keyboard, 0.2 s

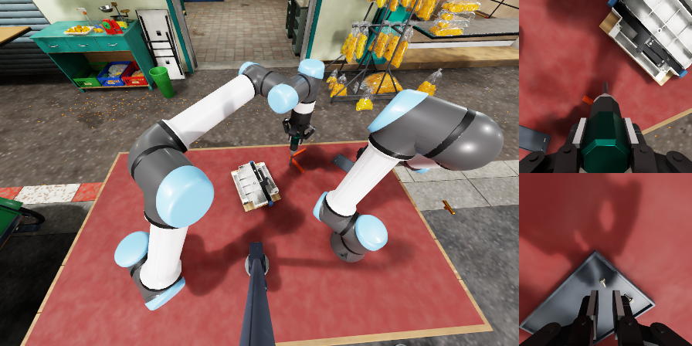R 572 809 608, -15 99 2, -6 1 -100, 14. L 157 534 541, 0 100 -2, -90 1 44, 33. Camera 852, 0 83 56, 100 0 0

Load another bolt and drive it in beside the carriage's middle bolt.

R> a1 q7 x5 L> x33
